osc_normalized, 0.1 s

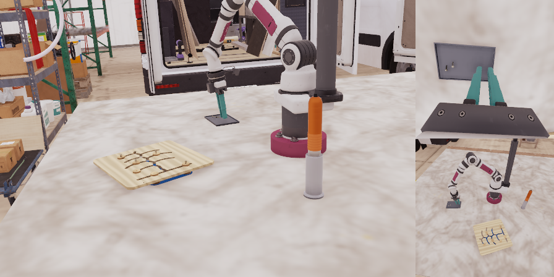R 166 -362 36, -12 -1 -99, -15 99 1, 14. Camera 439 1155 443, -13 -94 -31, -99 15 -6

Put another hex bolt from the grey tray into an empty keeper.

[0.022, -0.060, 0.004, -0.007, 0.086, -0.028, 0.53]
